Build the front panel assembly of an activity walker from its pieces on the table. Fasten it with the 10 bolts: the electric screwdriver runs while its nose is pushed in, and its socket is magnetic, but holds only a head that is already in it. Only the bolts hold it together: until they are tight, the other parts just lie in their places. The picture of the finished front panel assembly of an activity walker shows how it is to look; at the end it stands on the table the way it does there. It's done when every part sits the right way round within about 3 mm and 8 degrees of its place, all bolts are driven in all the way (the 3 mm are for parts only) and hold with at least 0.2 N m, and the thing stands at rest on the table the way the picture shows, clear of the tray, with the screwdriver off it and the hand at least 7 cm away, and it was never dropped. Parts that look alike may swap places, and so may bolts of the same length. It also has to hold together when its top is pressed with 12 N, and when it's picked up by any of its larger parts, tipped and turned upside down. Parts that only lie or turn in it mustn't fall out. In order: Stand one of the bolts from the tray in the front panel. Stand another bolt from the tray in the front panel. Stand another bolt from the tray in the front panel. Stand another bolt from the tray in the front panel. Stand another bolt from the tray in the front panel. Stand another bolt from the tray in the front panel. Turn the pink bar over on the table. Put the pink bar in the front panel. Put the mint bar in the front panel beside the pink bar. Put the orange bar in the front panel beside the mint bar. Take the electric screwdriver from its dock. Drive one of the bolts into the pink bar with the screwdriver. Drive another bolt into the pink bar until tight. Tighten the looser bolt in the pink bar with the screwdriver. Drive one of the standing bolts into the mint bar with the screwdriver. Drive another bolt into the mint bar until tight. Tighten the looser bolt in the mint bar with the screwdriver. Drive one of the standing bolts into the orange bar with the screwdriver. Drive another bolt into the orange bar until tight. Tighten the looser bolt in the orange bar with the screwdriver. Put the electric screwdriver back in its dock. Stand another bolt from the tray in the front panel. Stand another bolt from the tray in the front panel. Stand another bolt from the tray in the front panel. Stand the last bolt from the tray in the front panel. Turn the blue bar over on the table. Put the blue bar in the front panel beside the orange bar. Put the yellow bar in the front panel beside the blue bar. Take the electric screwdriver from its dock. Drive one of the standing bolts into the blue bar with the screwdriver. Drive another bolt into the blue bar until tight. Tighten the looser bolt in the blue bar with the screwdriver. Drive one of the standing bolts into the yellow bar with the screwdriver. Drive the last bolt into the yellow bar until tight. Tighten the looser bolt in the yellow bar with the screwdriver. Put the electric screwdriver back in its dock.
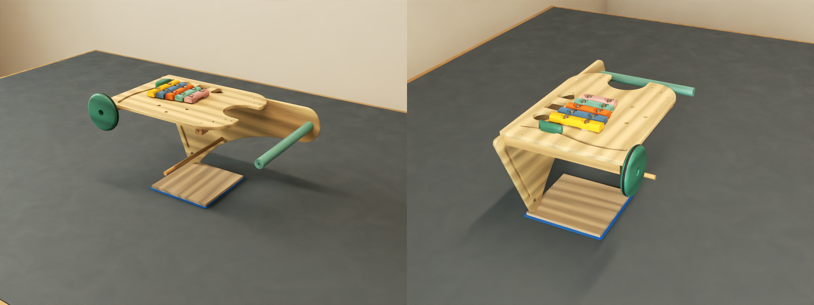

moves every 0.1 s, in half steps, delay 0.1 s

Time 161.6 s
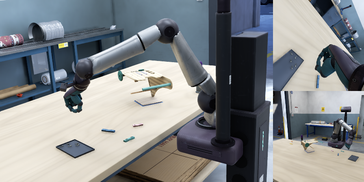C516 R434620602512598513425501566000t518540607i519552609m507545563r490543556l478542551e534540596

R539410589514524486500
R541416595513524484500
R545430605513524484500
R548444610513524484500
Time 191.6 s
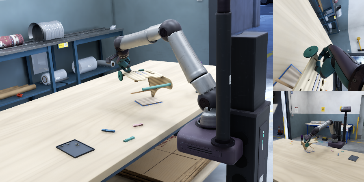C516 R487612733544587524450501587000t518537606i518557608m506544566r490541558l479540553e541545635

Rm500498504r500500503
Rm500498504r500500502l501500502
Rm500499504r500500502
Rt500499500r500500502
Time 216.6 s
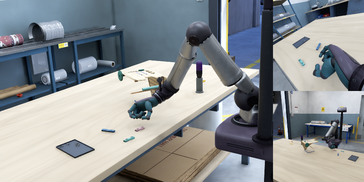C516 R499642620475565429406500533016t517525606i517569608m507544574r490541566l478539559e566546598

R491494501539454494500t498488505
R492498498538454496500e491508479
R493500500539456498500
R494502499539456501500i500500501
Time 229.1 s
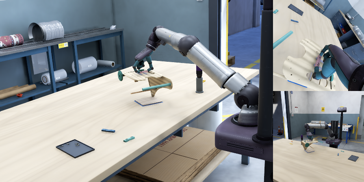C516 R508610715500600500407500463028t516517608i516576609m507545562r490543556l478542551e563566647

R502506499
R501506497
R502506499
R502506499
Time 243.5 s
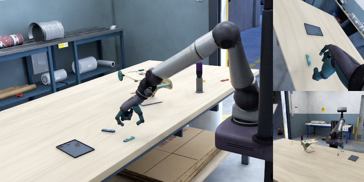C516 R490640599500600500400500499036t516512613i516583615m507544574r490540566l479539560e584544564

R494514494500448500500t499499502
R496514493498448501500
R494512492498448501500
R494512492498448501500
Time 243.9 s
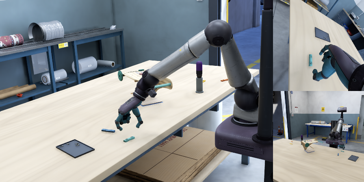C516 R489643598500600501405500469039t515510616i515584616m507544574r490540566l479539560e579543572

R494512492500448500500
R494512492500450500500
R497510492500456500500
R498506494498470501500
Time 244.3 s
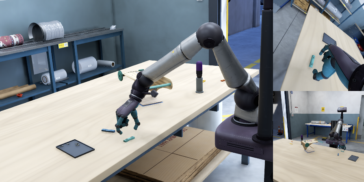C516 R487645597500600501419501442039t515510616i515584616m507544574r490540566l479539560e572545576

R501504497498484501500
hold
hold
hold
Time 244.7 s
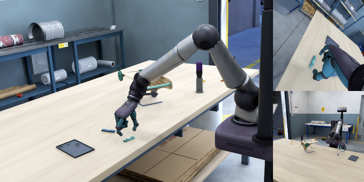C516 R487646596500600500425500434039t515510616i515584616m507544574r490540566l479539560e569547578

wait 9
R503500501
R503504498
R504508495
R506512494500498500500
R506512494
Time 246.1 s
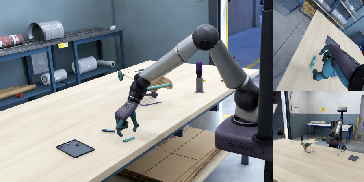C516 R487647595500600500425500434039t515510616i515584616m507544574r490540566l479539560e569547578

R504512495
R504510495
R504512495
R504510495
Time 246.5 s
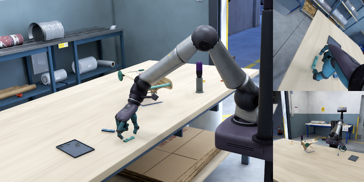C516 R488649594500600500426500433039t515510616i515584616m507544574r490540566l479539560e568548578

R502508496
R502506499
R503506501
R503506501
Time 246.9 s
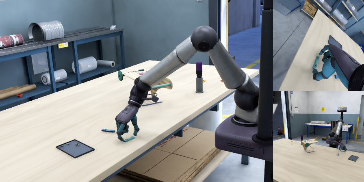C516 R488651594500600500426500433039t515510616i515584616m507544574r490540566l479539560e567548577

R503504501
R501504502
R501504502
R501504502
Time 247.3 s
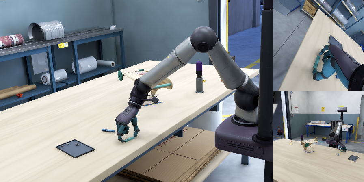C516 R488652594500600500426500433039t515510616i515584616m507544574r490540566l479539560e566549577

R503504501
hold
R503498501t501499499
hold
Rt501499500
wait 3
Rt500502498i500498498
R501500502t500503500i500497500r500500499
R501502502t500506500i500495500m500500497r500500497l500500498
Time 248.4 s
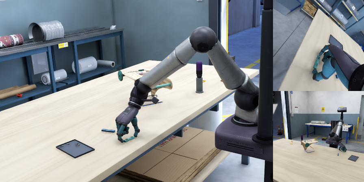C516 R488653594500600500426500433039t515509615i515584616m507544574r490540566l479539560e566549577

R501506502t500506499i500494499l501500497
R502506499t500504499i500497499m500500497r500500497
R502508499t500504499i500497499m500500497r500500497l501501497
Rm500500497
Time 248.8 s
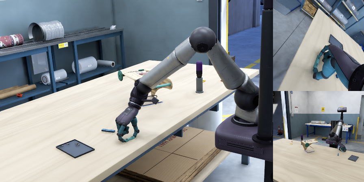C516 R488653594500600500426500433033t515513614i515579615m507544571r491540563l479539557e566549578

Ri500498499m500500497r500500497l500500498
R502506499t500504500m500500497r500500497l500500498
R503502498t500504499m500500497l500500498
R503494498m500500497r499501497l500501498
R503484498t501505499i501498499m500500497l500501498
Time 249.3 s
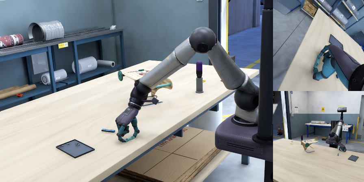C516 R488653594500600501425500433033t515513613i515578614m507544566r491540559l479540553e566549577

R503470501i501497499m500501498
R502472503m500501498r500501499l500501499
R501480502r500502499
hold
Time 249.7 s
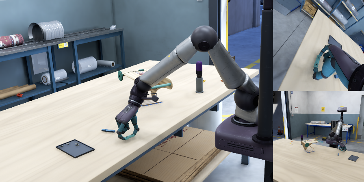C516 R488650594500600500426500433032t516515613i516579614m507545563r490541557l479541552e568548578

Ri500496499
Rt499503499
hold
R503500501
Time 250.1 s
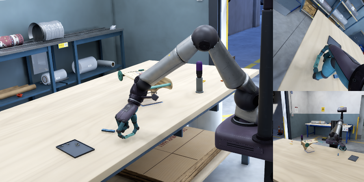C516 R488649594500600500426500433032t516514612i515579613m507545562r490542556l478541551e568547578

R503498501
R503486501t501504500i501497499
R503470501
R502466499
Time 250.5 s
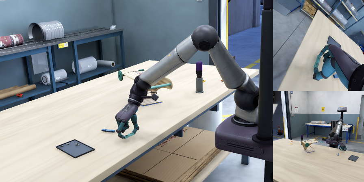C516 R488648594500600500426500433033t515514612i515579613m507545562r490542556l478541551e569547578

R502476499
R503488501
Rt500503499i500496499
hold
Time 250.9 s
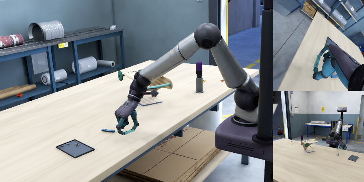C516 R488645594500600500426500433032t516515612i516579613m507545562r490542556l478541551e570546578

hold
Rt500504499
hold
hold
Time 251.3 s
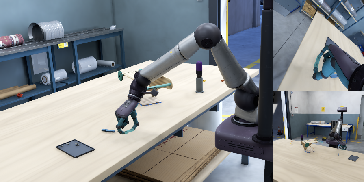C516 R488644594500600500426500433032t516514612i515579613m507545562r490542556l478541551e570546578

B503500500
B514498500
B529495500
B541493500
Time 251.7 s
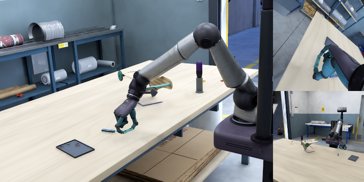C516 R484644598500600501426500433032t516514611i515579613m507545562r490542556l478541551e567546582

B544493500
B536495500
B519497500
hold
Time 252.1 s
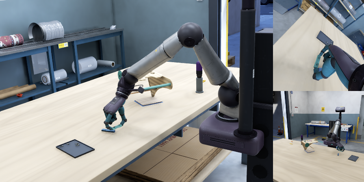C516 R473645609500600500426500433032t515514611i515579613m507545562r490542556l478541551e557546592

hold
hold
hold
hold
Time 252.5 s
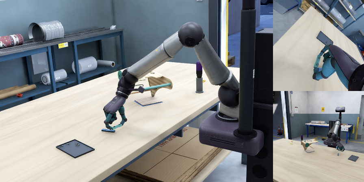C516 R474644608500600500426500433032t515514611i515579613m507545562r490542556l478541551e557545592

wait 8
Ri500496499
hold
R503488505
R508464519
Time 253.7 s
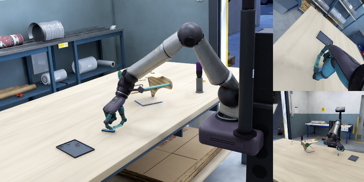C516 R474645609500600500426500433032t515514611i515579613m507545562r490542556l478541551e557546593

R514436536
R519414557
R523402571
R524398580
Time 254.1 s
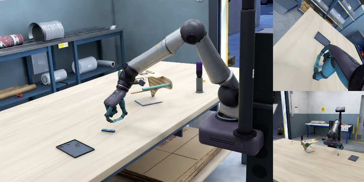C516 R476634615500600500426500433032t515514611i515579613m507545562r490542556l478541551e562541596

R528396582
R528394582
R530396586
R533404591
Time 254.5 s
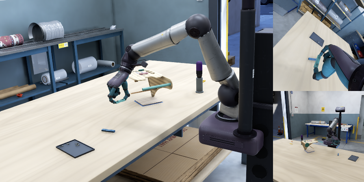C516 R480616629499600500426500433032t515514611i515579613m507545562r490542556l478541551e567538602

R536418601
R539436611500502500500
R540454619500506500500
R542470626500510500500
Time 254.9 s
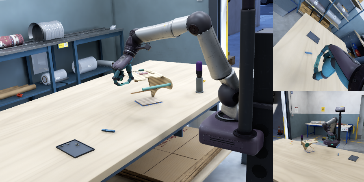C516 R486602647499600500425500434032t515514611i515579613m507545562r490542556l478541551e566537608

R542484628500514500500
R540492629500516500500
R539498628500518500500
R537502629500518500500
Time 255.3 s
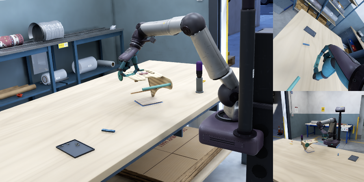C516 R492600666499600500421500439032t515514611i515578613m507545562r490542556l478541551e562539615

R539506628500518500500
R542510628500516500500
R543514627500516500500
R540520627500516500500
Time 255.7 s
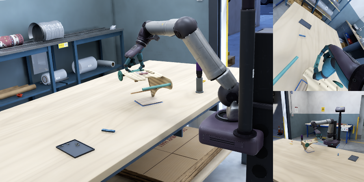C516 R498600688500600500415500448032t515515611i515578613m507545562r490542556l478541551e556543626

R539524621500516500500
R533524608502514499500
R528520589502512499500
R520520563
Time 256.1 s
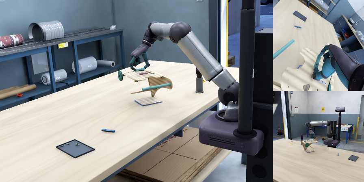C516 R504604709500600500410500456032t515515611i515578613m507545562r490542556l478541551e552550641

R515518541501506502500
R509514521
R505508511
hold
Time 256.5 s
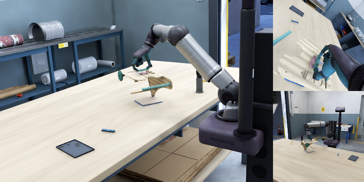C516 R507608719500600500409500459032t515515611i515578613m507545562r490542556l478541551e551554648

hold
Ri501496499
hold
hold
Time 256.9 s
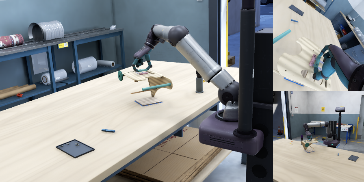C516 R507608719500600501409500460032t515514611i515578612m507545562r490542556l478541551e551554648

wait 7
R502502499500502500500
R500506500500504500500
R500508500
R500508500500504500500
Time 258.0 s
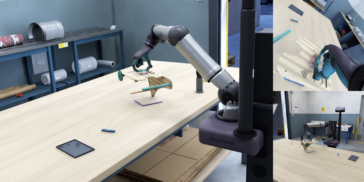C516 R507609719500600501408500460032t515514611i516578612m507545562r490542556l478541551e551554648

R502508499
R502506499
R502504499500500500500
R502504499
